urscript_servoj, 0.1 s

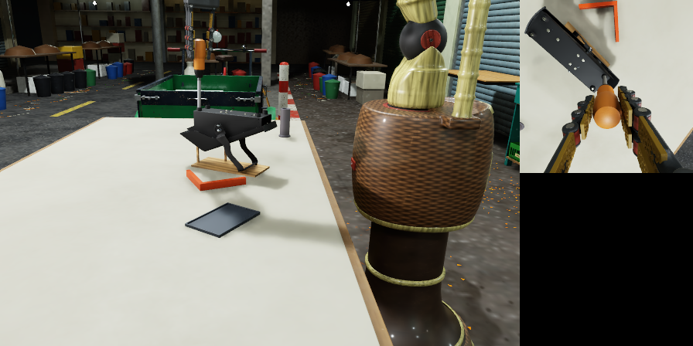R joints -2 17 17 82 -2 60 70, 672 16 344, 8 -4 -100, 91 41 6, 36. Torso joints 215. Base. Camera 456 1288 400, 3 -95 -31, -100 -3 1
servoj([-0.0423, 0.2918, 0.2979, 1.4249, -0.0427, 1.0412, 1.2143])
rq_move(185)
set_torso([0.215])
set_base([0.000, 0.000, 0.0000])

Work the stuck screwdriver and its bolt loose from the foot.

servoj([-0.0400, 0.2981, 0.3200, 1.4498, -0.0296, 1.0205, 1.2078])
rq_move(216)
set_torso([0.214])
set_base([0.000, 0.000, -0.0001])
